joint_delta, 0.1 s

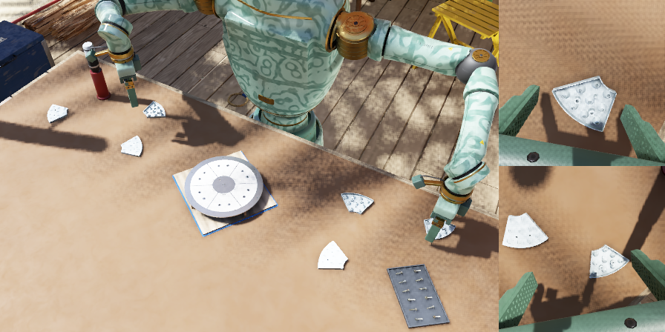R joints 78 68 -55 123 135 -131 139, 441 -319 132, 0 0 -100, -65 -76 0, 110. L joints 81 97 -84 89 118 -87 105, 374 621 35, 0 0 -100, -100 5 0, 96. Torso joints 204. Base. Camera 1171 527 976, -57 -34 -75, -51 86 0

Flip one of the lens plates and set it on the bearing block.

R500500500501499500500500 L486492484488496534474500
